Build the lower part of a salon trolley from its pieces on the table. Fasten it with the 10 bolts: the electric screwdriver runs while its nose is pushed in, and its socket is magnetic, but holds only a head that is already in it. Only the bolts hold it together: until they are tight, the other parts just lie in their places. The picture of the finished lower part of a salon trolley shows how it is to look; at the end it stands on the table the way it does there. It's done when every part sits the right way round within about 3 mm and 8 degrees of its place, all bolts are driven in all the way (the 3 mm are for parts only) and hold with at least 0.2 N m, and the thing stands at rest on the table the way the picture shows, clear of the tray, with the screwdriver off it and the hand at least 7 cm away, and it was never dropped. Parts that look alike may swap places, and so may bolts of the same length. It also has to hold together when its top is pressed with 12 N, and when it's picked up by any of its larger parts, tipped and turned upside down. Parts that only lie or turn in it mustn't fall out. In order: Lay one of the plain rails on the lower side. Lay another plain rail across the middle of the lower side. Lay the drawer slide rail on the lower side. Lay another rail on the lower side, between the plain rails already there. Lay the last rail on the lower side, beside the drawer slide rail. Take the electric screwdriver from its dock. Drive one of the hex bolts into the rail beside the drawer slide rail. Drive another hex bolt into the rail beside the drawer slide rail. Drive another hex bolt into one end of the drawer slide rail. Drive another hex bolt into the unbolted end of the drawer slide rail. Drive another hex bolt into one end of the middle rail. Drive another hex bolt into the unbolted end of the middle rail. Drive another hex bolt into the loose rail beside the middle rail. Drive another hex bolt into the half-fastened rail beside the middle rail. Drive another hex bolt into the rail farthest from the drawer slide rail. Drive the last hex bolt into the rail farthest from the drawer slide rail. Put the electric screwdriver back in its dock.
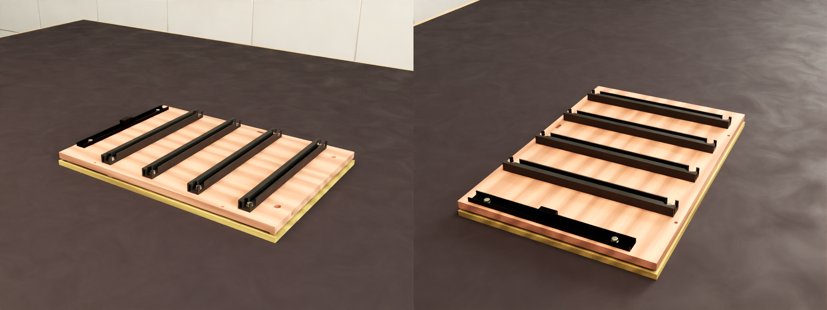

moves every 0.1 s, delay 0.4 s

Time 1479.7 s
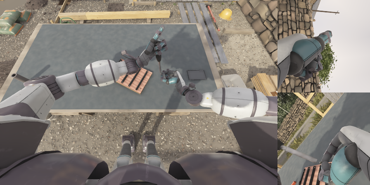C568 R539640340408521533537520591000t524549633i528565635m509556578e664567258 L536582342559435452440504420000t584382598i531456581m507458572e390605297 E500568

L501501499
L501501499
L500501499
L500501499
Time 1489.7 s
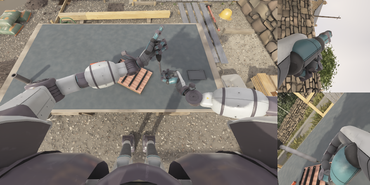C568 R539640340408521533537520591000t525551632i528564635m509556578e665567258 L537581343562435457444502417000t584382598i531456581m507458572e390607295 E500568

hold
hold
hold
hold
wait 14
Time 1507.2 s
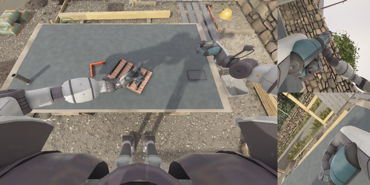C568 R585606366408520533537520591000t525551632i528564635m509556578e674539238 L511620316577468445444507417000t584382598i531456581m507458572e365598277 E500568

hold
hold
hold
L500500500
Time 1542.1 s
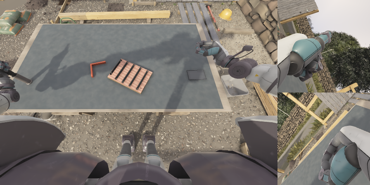C568 R585607367408520533537520591000t525551632i528564635m509556578e674540238 L285625360547467582588508452000t584382598i531456581m507458572e339574243 E500568

L500499500500500501500
hold
hold
hold
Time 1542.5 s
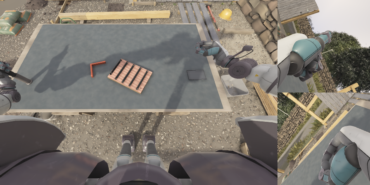C568 R584607367408520533537520591000t525551632i528564635m509556578e674540238 L285626360547468582588508452000t584382598i531456581m507458572e339576243 E500568

hold
hold
hold
hold
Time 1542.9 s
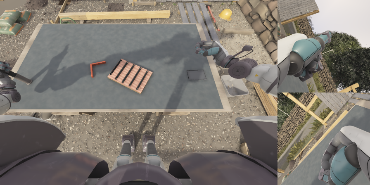C568 R585607367408520533537520591000t525551632i528564635m509556578e674540238 L286626359547468582588508453000t584382598i531456581m507458572e339575243 E500568

L499500500500501500500i501499495m501498495
Li500496506m501497509
L500500500500501501500i500480532m500483540
Li501451546m500451561
Li501453536m500442551
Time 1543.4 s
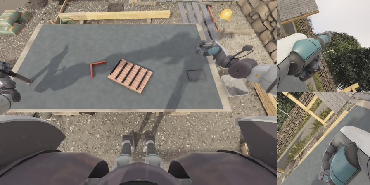C568 R585607367408520533537520591000t525551632i528564635m509556578e674540238 L285626359547467582588508453000t584382598i531456581m507459572e339575243 E500568

Li502463516m500458523
Lm500482506
Lm500491501
hold
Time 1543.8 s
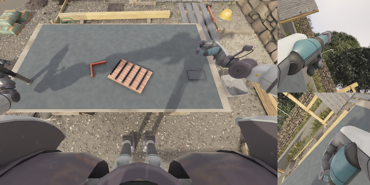C568 R585607367408520533537520591000t525551632i528564635m509556578e674540238 L286626359548467582587508452000t584382598i531425622m507430625e340575243 E500568

hold
hold
hold
hold
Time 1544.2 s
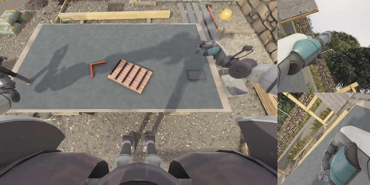C568 R585607367408520533537520591000t525551632i528564635m509556578e674540238 L286626359548468582587508452000t584382598i533400629m507397637e340576243 E500568

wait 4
L498499498
L496499494
L493499489
L491500484
L488499478
L485500472
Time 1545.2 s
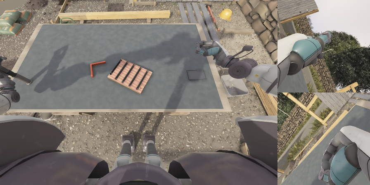C568 R585607367408520533537520591000t525551632i528564635m509556578e674540238 L285626359548468582587508452000t584382598i533400629m507395637e340575243 E500568

L481500467
L478500465
L476497464
L478493465
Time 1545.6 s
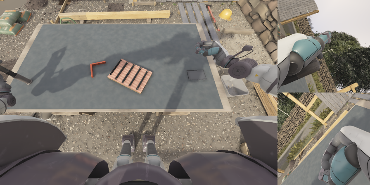C568 R585607367408520533537520591000t525551632i528564635m509556578e674540238 L280626349548468582587508452000t584382598i533400629m507395637e338574239 E500568

L481484469
L485474475
L490467482
L494468487
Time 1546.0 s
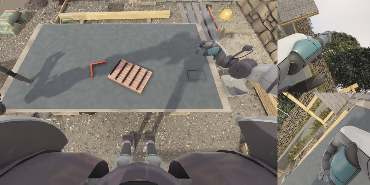C568 R585607367408520533537520591000t525551632i528564635m509556578e674540238 L270625334548468582587508452000t583382598i533400629m507395637e338573235 E500568

L496476493
L498487497
L499496499
hold
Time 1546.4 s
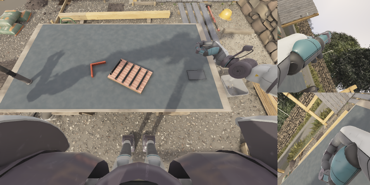C568 R585607367408520533537520591000t525551632i528564635m509556578e674540238 L266614326547468582588508452000t583382598i533400629m507395637e334563231 E500568

hold
hold
hold
hold
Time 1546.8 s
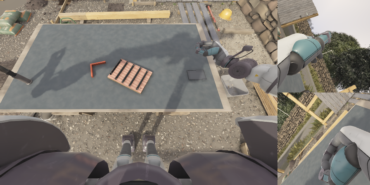C568 R585607367408520533537520591000t525551632i528564635m509556578e674540238 L265609324548468582587508452000t583382598i533400629m507395637e332555229 E500568

hold
L500500500
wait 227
Rt499496503i499503502m500499502
Rt496484508i496518507m500499507
Rt496472510i495525508m500497511
Rt498472508i495528507m500499510
Rm500500507
Rt501492501m500501504
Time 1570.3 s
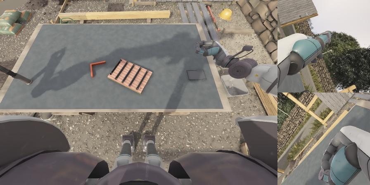C568 R585607367408520533537520591000t524549634i528566636m509556580e674540238 L265609324548467582587508452000t583382598i533400629m507395637e332556229 E500568

hold
Ri500501500
hold
hold
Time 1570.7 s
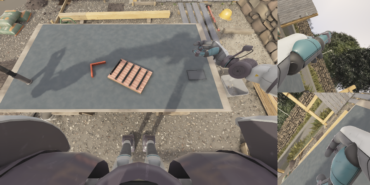C568 R585607367408520533537520591034t521520643i523596645m509554591e674540238 L265609324548467582587508452000t583382598i533400629m507395637e332556229 E500568

hold
hold
hold
hold
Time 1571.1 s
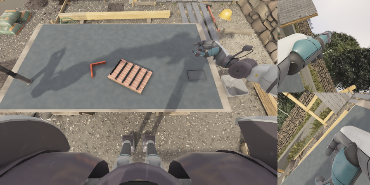C568 R585607367408520533537520591038t522518643i522598645m509554593e674540238 L265609324548467582587508452000t583382598i533400629m507395637e332556229 E500568

hold
hold
hold
hold
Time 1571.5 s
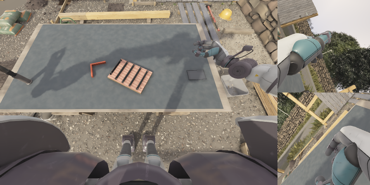C568 R585607367408520533537520591038t522518643i522598645m509554593e674540238 L265609324548467582587508452000t583382598i533400629m507395637e332556229 E500568

hold
hold
hold
hold
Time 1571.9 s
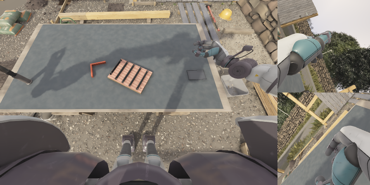C568 R585607367408520533537520591038t522518643i522598645m509554593e674540238 L265609324548467582587508452000t583382598i533400629m507395637e332556229 E500568

done
